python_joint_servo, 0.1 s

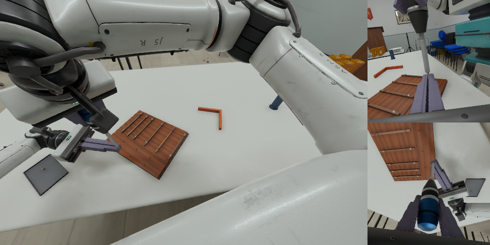R joints 104 2 -81 102 -107 88 -105, 433 126 261, 50 24 -83, -45 90 0, 37. L joints 58 42 -76 61 154 -93 71, 425 129 106, -42 -90 -13, -91 42 0, 2. Torso joints 297. Base. Head -20 50. Camera 143 -26 501, 60 -22 -77, -34 -94 0
right.servo_j([1.811, 0.034, -1.408, 1.788, -1.864, 1.535, -1.836])
right.gripper.move(0.037)
left.servo_j([1.013, 0.737, -1.322, 1.073, 2.690, -1.629, 1.247])
left.gripper.move(0.002)
torso.move(0.297)
base.move(0.000, 0.000, 0.000)
head.move(-0.348, 0.874)

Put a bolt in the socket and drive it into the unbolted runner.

right.servo_j([1.836, -0.024, -1.425, 1.747, -1.867, 1.607, -1.679])
right.gripper.move(0.027)
left.gripper.move(0.000)
